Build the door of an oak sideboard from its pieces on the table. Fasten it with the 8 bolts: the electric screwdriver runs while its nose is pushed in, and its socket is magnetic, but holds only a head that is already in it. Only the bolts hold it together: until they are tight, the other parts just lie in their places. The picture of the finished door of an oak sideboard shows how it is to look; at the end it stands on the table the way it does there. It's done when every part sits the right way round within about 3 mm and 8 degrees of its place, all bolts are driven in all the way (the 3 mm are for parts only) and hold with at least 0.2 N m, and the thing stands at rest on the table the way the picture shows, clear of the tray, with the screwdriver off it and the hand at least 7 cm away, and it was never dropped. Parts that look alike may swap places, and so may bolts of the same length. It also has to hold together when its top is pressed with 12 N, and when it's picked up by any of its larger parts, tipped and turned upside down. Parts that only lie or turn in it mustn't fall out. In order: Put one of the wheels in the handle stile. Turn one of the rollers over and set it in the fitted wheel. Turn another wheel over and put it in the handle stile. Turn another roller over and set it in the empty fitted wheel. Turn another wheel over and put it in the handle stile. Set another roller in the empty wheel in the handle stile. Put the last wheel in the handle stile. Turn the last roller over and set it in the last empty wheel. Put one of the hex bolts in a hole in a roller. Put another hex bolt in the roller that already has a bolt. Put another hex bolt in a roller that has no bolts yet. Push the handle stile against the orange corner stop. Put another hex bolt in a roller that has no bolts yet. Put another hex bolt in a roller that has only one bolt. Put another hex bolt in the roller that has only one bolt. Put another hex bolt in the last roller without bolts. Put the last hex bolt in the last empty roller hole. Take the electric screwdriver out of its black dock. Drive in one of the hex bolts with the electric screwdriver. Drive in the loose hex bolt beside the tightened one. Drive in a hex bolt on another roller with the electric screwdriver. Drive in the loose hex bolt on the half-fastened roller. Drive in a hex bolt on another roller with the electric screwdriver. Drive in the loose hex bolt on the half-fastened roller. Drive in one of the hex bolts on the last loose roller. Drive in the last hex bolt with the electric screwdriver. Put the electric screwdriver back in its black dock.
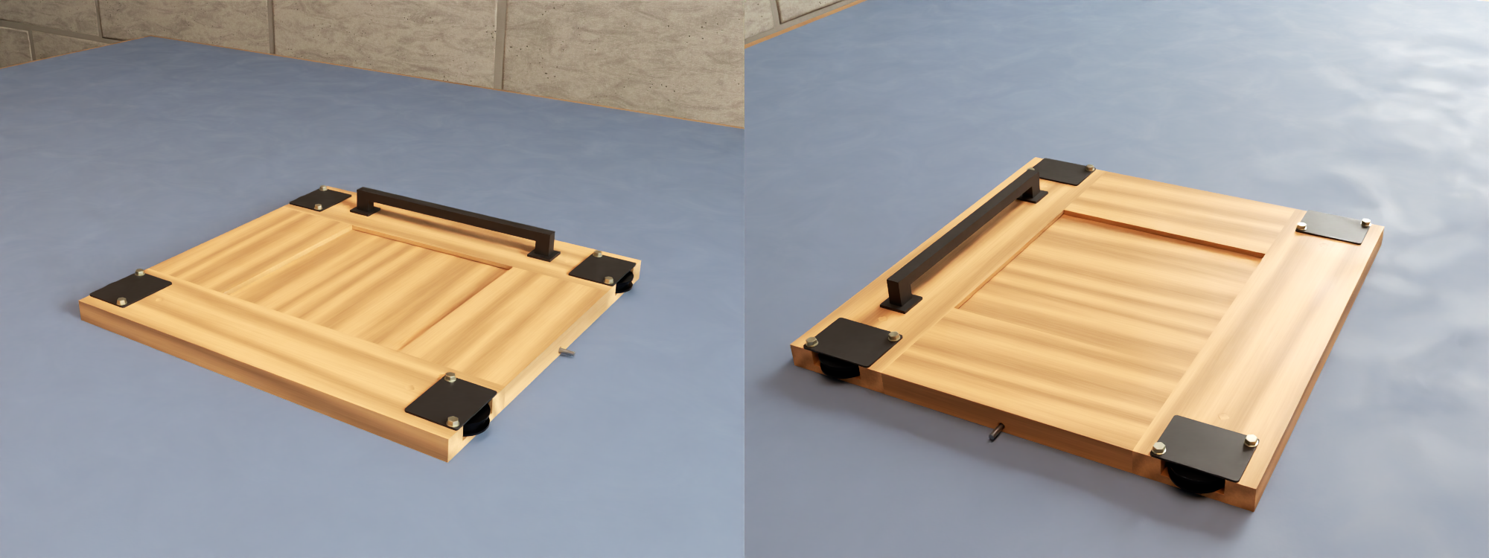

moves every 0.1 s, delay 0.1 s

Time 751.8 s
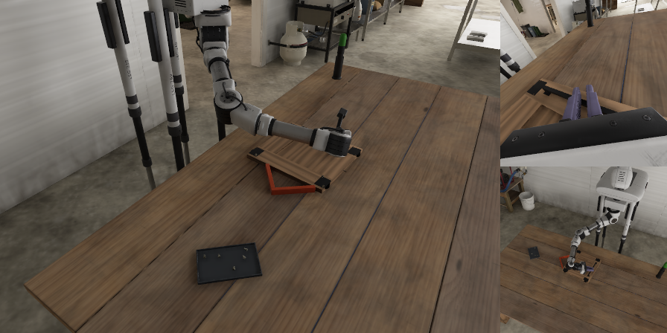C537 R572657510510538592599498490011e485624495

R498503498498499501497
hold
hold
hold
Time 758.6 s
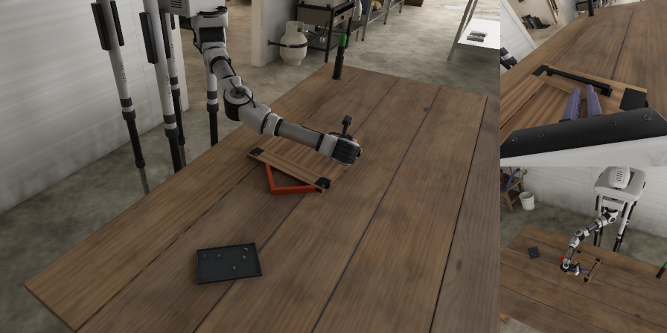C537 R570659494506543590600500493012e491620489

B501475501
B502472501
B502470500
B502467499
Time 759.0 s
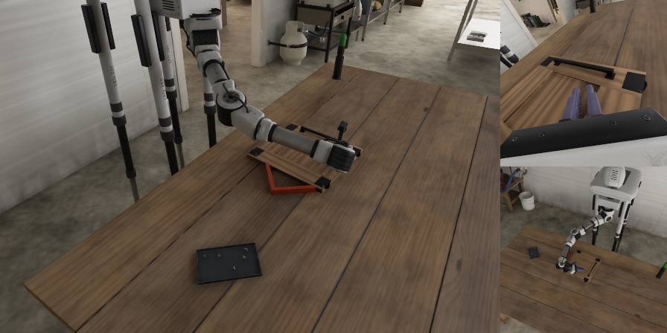C537 R565659485506544589600500493012e485620479

B502465500
B503463500
B503462500
B503460499
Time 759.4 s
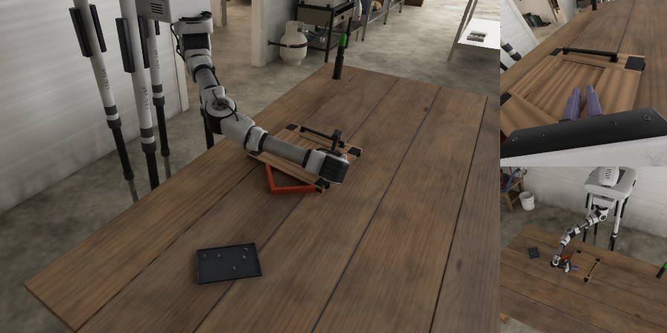C537 R557659472506544589600500493012e477619466

B502458500
B502456500
B503455500
B503454499
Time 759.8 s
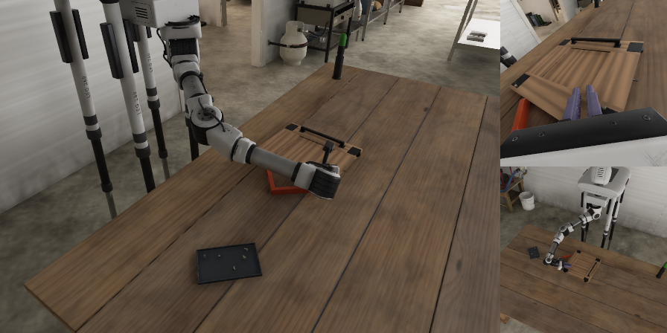C537 R548659457506544589600500493012e468619451

B503453500
B503453500
B503452500
B503452499
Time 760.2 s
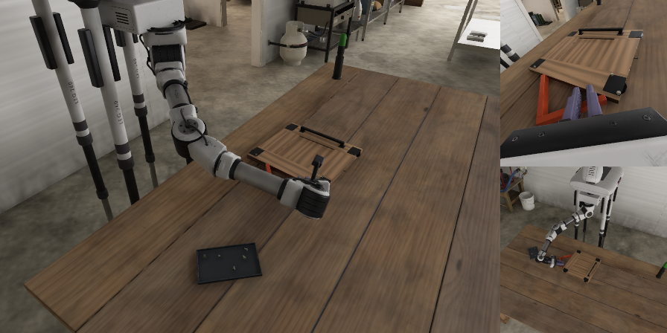C537 R538659440506544589600500493012e458620434

B503451500
B503452500
B503452500
B503452499
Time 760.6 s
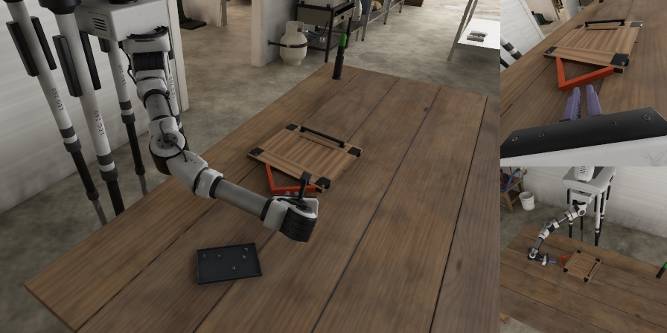C537 R528659423506544589600500493012e448620417

B503453499
B503454500
B503455500
B502455500
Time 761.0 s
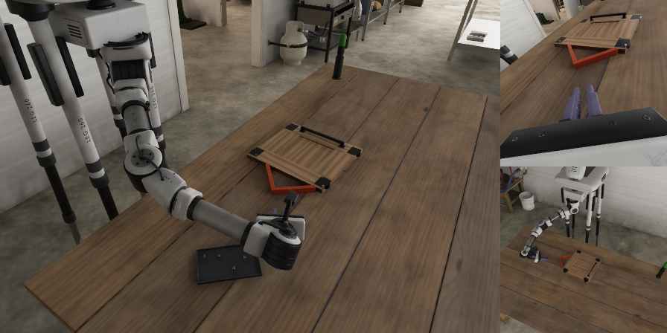C537 R518659406507544589600500493012e438620400

B502457499
B502458500
B503460500
B503462500
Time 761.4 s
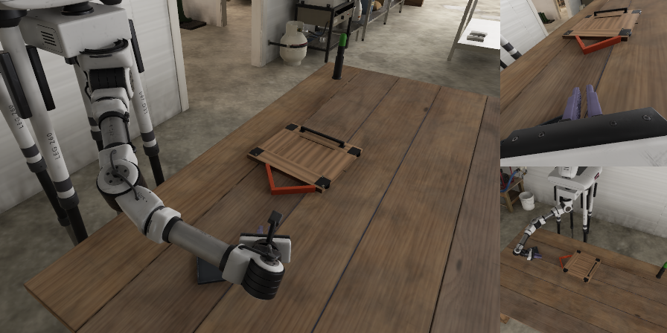C537 R509659391507544589600500493012e429620385

B502465499
B502467500
B502468500
B502470500
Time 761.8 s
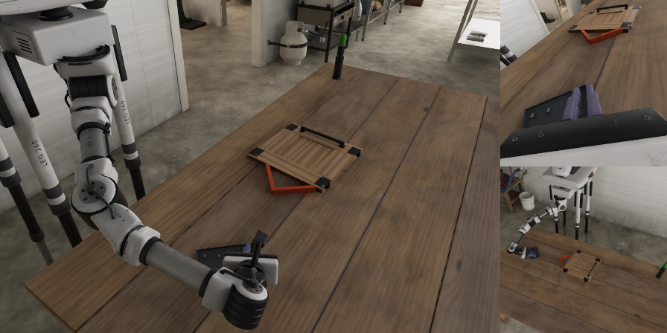C537 R501659379507544589600500492012e421620373

B502473499
B501476500
B501479500
B501481500
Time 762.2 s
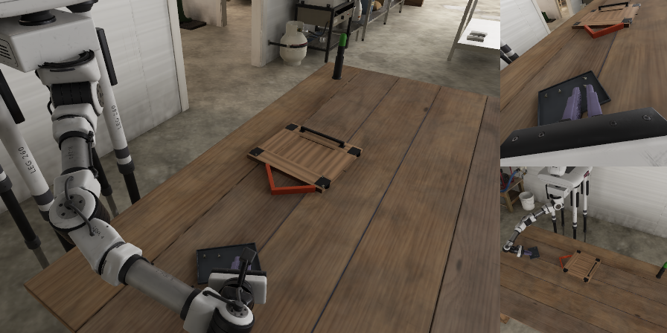C537 R496659369507544589600500492012e416620364

B501484500
B501487500
B501490500
B501493500
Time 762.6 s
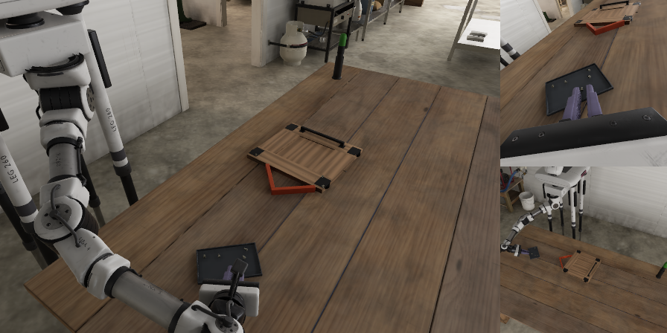C537 R492659364507544589600500492012e413620359

B500496500
hold
hold
hold
